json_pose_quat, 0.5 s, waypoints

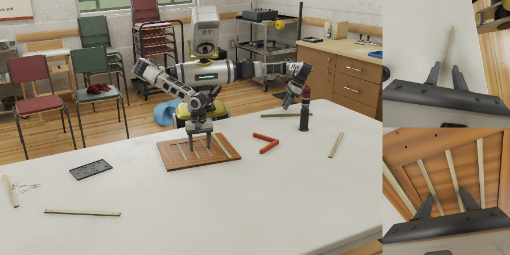R 482 -101 19, 0 0 -100, 5 -100 0, 63. L 196 388 58, -7 -41 -91, -99 16 0, 30. Base. Camera 1919 -301 734, -91 11 -39, 14 99 -5
{"right": {"position": [0.482, -0.101, 0.019], "rotation": [0.000, 1.000, 0.026, 0.000], "gripper": 0.063}, "left": {"position": [0.196, 0.388, 0.058], "rotation": [0.164, 0.633, -0.744, 0.138], "gripper": 0.030}, "base": [0.000, 0.000, 0.000]}

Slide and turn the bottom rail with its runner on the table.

{"right": {"position": [0.480, -0.101, 0.020], "rotation": [0.001, 1.000, 0.001, -0.001], "gripper": 0.052}, "left": {"position": [0.195, 0.388, 0.058], "rotation": [0.163, 0.632, -0.744, 0.140]}}
